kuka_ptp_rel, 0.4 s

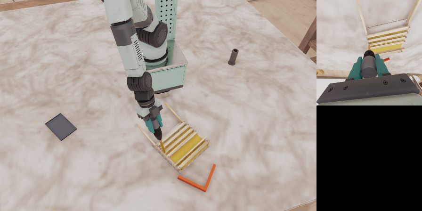R joints 52 31 33 135 12 3 -61, 381 -129 186, 34 16 -93, -41 91 1, 36. Camera 901 -280 1010, -59 19 -78, 30 95 0

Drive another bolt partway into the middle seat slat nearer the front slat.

PTP_REL {A1 -8.82, A2 -3.46, A3 -7.29, A4 -2.94, A5 0.10, A6 6.47, A7 3.47}
GRIP(0.2)
